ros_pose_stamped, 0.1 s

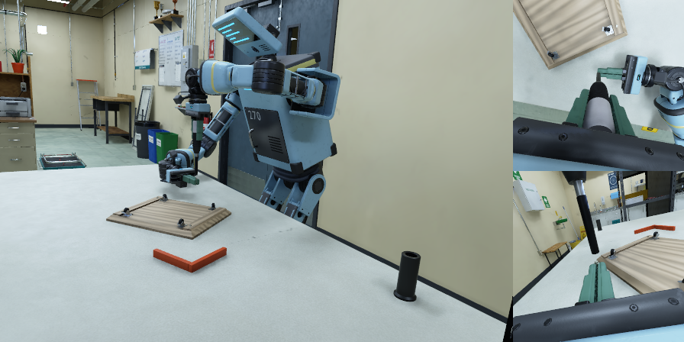R 451 91 79, -17 98 -3, 99 17 1, 2. L 452 99 251, -1 1 -100, 0 -100 -1, 31. Base. Camera 1022 1359 419, -54 -81 -20, -84 54 6
right_pose: {position: {x: 0.4506, y: 0.0909, z: 0.0786}, orientation: {x: -0.462, y: -0.551, z: -0.449, w: 0.530}}
right_gripper: {position: 0.0016}
left_pose: {position: {x: 0.4518, y: 0.0988, z: 0.2510}, orientation: {x: -1.000, y: -0.002, z: 0.004, w: 0.003}}
left_gripper: {position: 0.0311}
base: {forward: 0.0000, left: 0.0000, turn_left: 0.000}

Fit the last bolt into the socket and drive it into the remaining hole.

right_pose: {position: {x: 0.4500, y: 0.0908, z: 0.0778}, orientation: {x: -0.462, y: -0.552, z: -0.448, w: 0.530}}
right_gripper: {position: 0.0000}
left_pose: {position: {x: 0.4546, y: 0.0992, z: 0.2560}, orientation: {x: -1.000, y: -0.002, z: 0.002, w: 0.001}}
left_gripper: {position: 0.0003}
base: {forward: -0.0001, left: 0.0000, turn_left: 0.000}
